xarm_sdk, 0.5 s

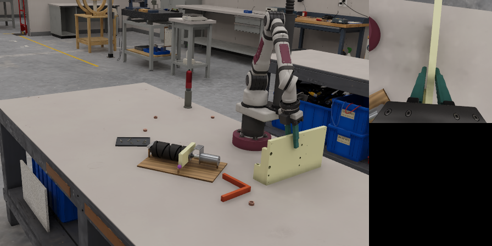R 113 319 134, -26 0 -96, -1 100 0, 20. Camera 1306 1280 699, -56 -77 -32, -81 58 4
arm.set_servo_cartesian([112.6, 319.3, 134.5, 179.9, -15.3, -179.3])
arm.set_gripper_position(215)

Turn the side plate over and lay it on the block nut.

arm.set_servo_cartesian([115.2, 317.7, 144.6, 179.6, -15.2, -179.6])
arm.set_gripper_position(3)
